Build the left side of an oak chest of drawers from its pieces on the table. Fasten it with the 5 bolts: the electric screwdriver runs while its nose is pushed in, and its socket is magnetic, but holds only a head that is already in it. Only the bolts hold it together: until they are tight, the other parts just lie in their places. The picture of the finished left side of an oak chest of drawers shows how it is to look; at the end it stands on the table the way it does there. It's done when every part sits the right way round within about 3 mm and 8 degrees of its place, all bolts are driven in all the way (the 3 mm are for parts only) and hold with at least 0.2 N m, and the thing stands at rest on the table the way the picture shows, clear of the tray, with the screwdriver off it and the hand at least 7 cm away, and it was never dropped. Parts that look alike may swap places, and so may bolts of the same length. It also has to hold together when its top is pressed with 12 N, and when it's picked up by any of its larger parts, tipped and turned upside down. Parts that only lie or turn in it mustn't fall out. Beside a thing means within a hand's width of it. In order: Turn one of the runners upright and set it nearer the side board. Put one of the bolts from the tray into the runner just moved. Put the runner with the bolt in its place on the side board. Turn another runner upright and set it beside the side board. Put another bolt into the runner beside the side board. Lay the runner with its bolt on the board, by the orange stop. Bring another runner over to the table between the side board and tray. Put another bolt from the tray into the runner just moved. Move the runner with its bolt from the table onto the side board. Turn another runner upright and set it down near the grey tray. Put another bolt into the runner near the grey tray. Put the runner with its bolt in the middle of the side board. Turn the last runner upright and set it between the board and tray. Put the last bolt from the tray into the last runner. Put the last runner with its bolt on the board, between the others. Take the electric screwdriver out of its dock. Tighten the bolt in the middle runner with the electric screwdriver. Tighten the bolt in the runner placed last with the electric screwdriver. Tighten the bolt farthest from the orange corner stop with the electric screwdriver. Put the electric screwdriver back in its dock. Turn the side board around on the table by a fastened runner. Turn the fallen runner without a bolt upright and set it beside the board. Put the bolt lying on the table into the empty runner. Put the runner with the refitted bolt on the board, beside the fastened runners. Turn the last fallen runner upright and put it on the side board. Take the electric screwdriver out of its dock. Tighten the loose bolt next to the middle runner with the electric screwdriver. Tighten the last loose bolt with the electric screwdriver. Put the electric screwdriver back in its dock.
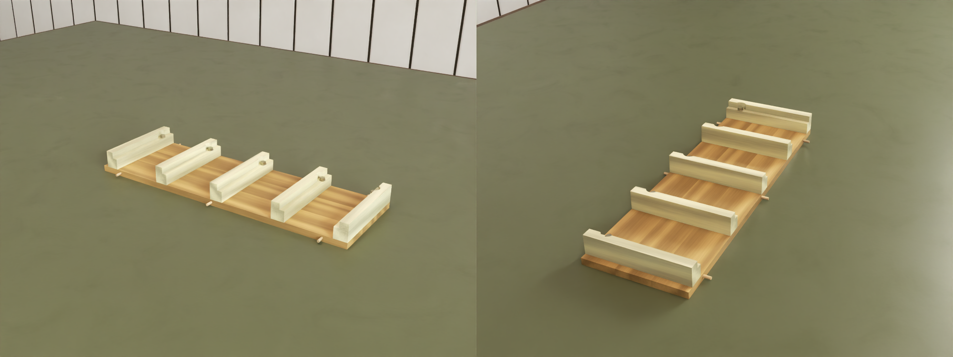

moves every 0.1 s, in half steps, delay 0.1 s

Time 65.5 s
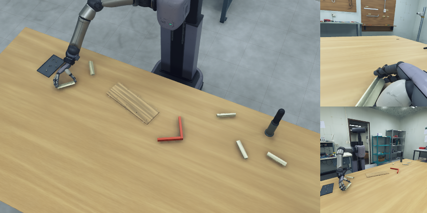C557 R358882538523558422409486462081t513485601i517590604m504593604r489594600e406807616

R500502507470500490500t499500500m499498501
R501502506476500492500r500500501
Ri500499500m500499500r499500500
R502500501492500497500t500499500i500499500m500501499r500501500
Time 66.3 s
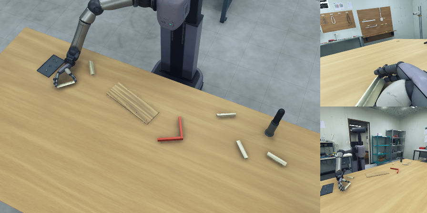C557 R358883538526544414408485464081t512482599i517592603m504596603r489597598e406813617

Rt499496497i500509494
Rt500497498m500504497
hold
hold
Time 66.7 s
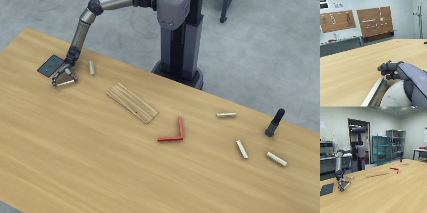C557 R358883538526544414408485464081t512477596i517602596m504602597r489603595e406813617

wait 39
R503496500
R502486501
R502474501t501502502i500498502m500497503r500495503
R503458500502494501500t501510506i500489507m500488507r500487507
R508444496508488503500t500512507i500488507m500488507r500487507
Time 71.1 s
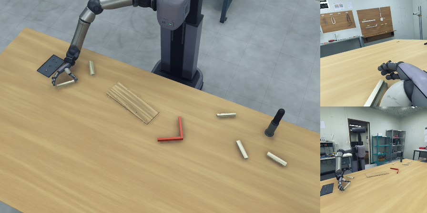C557 R358880538527544414408485464081t513479598i517599599m504599600r489598598e405810618

R521444488515476506500i500487507m500487505r500488504
R536448482523464512500t500507503i500488504m499488502r500489501
R550458473530452517500t500512502i500490502m499489501r500487500
R562464467533446520500t500512501i500489500m500488500r500487500
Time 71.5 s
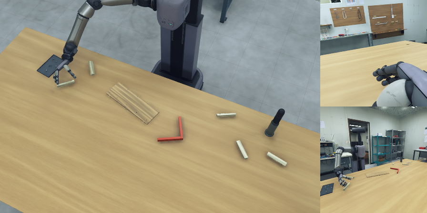C557 R363872536538554425417485447078t513492604i517582606m503583605r489581602e407802617

R570472463533442522500t500508501i500489500m500488500r500487500
R577476460532442527500t500509500i500489500m500488500r500487500
R580484460530442530500t500512500i500488500m500488500r500488500
R583486459526442532500i500489500m500490500r500495500
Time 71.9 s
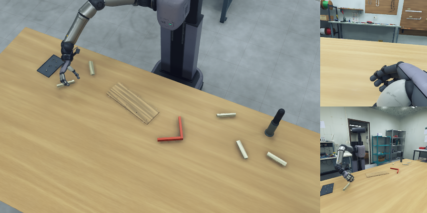C557 R374868530549572451441487421051t513505605i517569606m503568605r489565602e413795606

R583490459525442534500t500510500i500495500m500495500r500496500
R586492459521442536500t500501500m500499500e544484445
R588494459518440536500t501509499i500494499m500496499
R590496457514440538500t501519496i500487497m500492498
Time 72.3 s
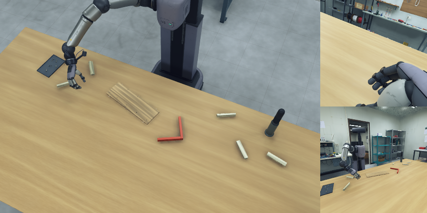C557 R387867524545586477472489405037t513513604i517562605m503562605r489561602e420792597

R590498457513442540500t502528492i500483495m500490497
R587502457510442540500t499498501i500504501m500502501
R584504461506444539500t499489503
R580508463501444538500e544494465
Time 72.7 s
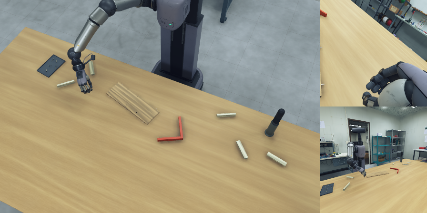C557 R400868517529595495507493400022t513524603i517557605m503559605r489561602e429790589

R571510468498448536500
R563512472498452533500
R550514480496460529500
R541516486496466525500
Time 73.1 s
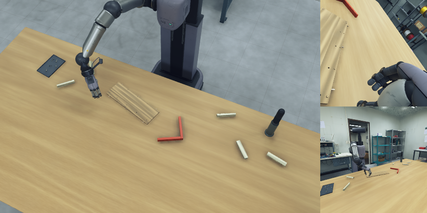C557 R410870512511599500535496406030t512518604i517561605m503561605r489561602e435790584

R529516492496472519500
R521514496496478515500
R513510500
hold
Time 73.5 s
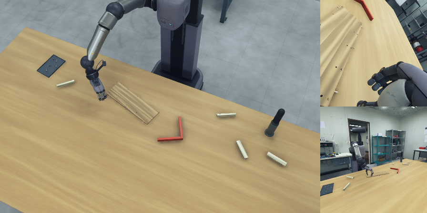C557 R414873511501600499548498412031t512518604i517561605m503561605r489561602e437790583

R504500501499498502500
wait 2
R502498501
hold
B500496500
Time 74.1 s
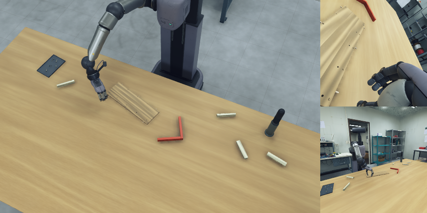C557 R414873511501600498548498412031t512518604i517561605m503561605r489561602e437790583

B500486500
B500472500
B500460500
B500450500
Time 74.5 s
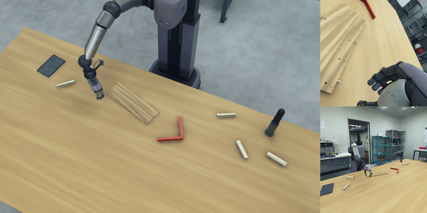C557 R405873515501600498548498412031t512518604i517561605m503561605r489561602e427790587

B500443500
B500438500
B500436500
B499438500
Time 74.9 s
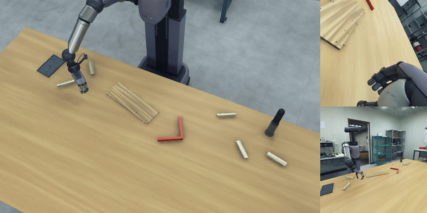C557 R377873528501600498548498412031t512518604i517561605m503561605r489561602e404790598

B499442500
B500449500
B500458500
B500470499
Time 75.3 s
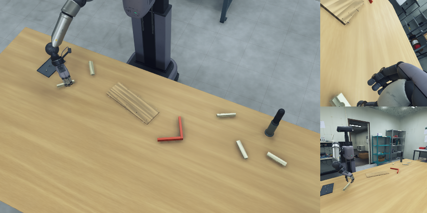C557 R358873537501600498548498412031t512518604i517561605m503561605r489561602e383790608

B500482500
hold
hold
hold
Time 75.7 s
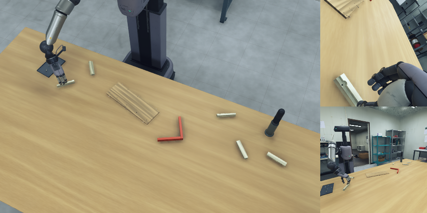C557 R356873538501600498548498412031t512518604i517561605m503561605r489561602e379790610

hold
hold
hold
hold
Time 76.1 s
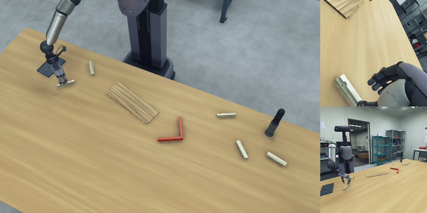C557 R356873538501600498548498412031t512518604i517561605m503561605r489561602e379790610

hold
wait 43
R502506501500498500500
R502520501500496500500
R502536501500494500500
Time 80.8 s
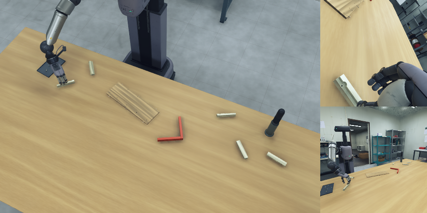C557 R356874538501600498549498413031t512518604i517561605m503561605r489561602e379791610

R504546501
R504546501499496502500
R504540501
R503528500
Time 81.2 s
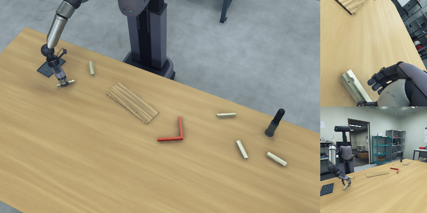C557 R356881538501600498551498414031t512518604i517561605m503561605r489561602e378796609

hold
R503504500500500500500
hold
Rt500506500i500495500m500495500r500495500
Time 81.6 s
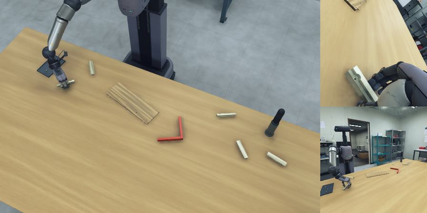C557 R356883538501600498551498414031t512518604i517561605m503561605r489561602e378798608

hold
R502498501i500494500m500494500r500495500
Rt500504500i500494500m500494500r500495500
Rt500504500i500494500m500494500r500495500
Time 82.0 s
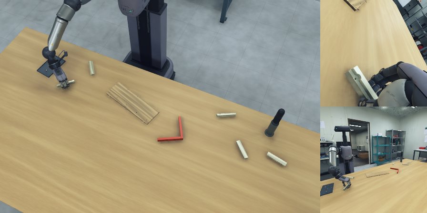C557 R356883538501600498551498414020t513523604i517555606m503555606r489556602e378798608

Rt500504500i500494500m500494500r500495500
Rt500504500i500494500m500494500r500495500
Rt500499500i500499500m500494500r500495500
Rt500503499i500497499m500499499r500493500
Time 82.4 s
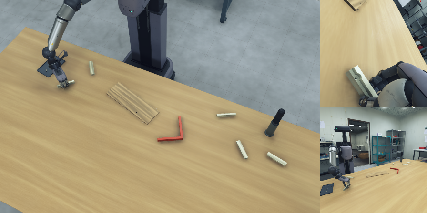C557 R356883538501600498551498414012t513525605i517551606m503548606r489549602e378798608

Rt501508498i500495498m500499499r500494500
Rt501514496i500493497m500499498
Rt501514496i500493498m500498499
Ri500493498r501497499
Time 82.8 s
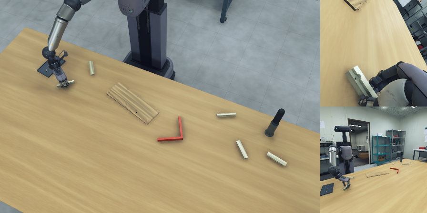C557 R356883538501600498551498414011t513526605i517550605m503548605r489545603e378798608

hold
hold
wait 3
Rt500512496
hold
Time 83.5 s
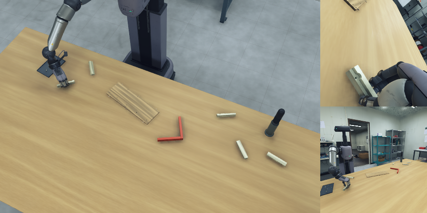C557 R356883538501600498551498414011t513526605i518550606m503548605r490545603e378798608

hold
hold
Rr500496498
hold
hold
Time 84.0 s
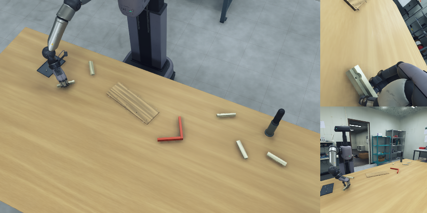C557 R356883538501600498551498414011t513526604i518550606m503548605r489545602e378798608

hold
Rt499512496
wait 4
Rt499512497
hold
